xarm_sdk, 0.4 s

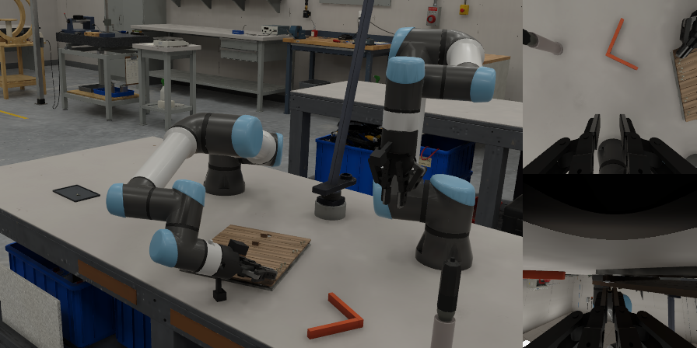R 528 183 43, -85 34 -40, -36 -93 -3, 6. L 399 432 271, 1 1 -100, 0 -100 -1, 28. Camera 1555 1042 698, -72 -62 -29, -66 75 3
right.set_servo_cartesian([528.5, 182.6, 42.6, -175.4, 66.6, -16.8])
right.set_gripper_position(59)
left.set_servo_cartesian([398.7, 431.7, 270.6, -179.3, -0.7, 0.0])
left.set_gripper_position(276)

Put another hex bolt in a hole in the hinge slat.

right.set_servo_cartesian([528.5, 182.5, 42.6, -175.6, 66.5, -17.0])
right.set_gripper_position(208)
left.set_servo_cartesian([398.6, 431.9, 270.7, -179.4, -0.8, -0.1])
